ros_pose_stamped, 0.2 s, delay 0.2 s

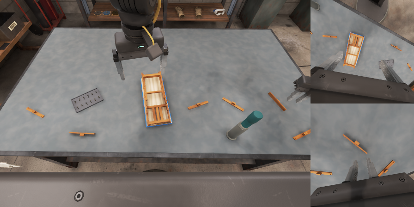R 489 -644 94, 0 0 -100, -35 -94 0, 26. L 430 36 332, 0 0 -100, -20 98 0, 110. Base. Head 0 58. Camera 119 -1 652, 53 0 -85, 0 -100 0
right_pose: {position: {x: 0.4887, y: -0.6442, z: 0.0940}, orientation: {x: 0.984, y: -0.178, z: 0.000, w: 0.002}}
right_gripper: {position: 0.0256}
left_pose: {position: {x: 0.4299, y: 0.0362, z: 0.3323}, orientation: {x: 0.102, y: -0.995, z: 0.001, w: 0.000}}
left_gripper: {position: 0.1100}
base: {forward: 0.0000, left: 0.0000, turn_left: 0.000}
head: {pan: -0.002, tilt: 1.013}

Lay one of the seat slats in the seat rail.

right_pose: {position: {x: 0.4900, y: -0.6565, z: 0.0614}, orientation: {x: 0.998, y: 0.060, z: 0.001, w: 0.001}}
left_pose: {position: {x: 0.4296, y: 0.0366, z: 0.3320}, orientation: {x: 0.102, y: -0.995, z: 0.001, w: 0.000}}
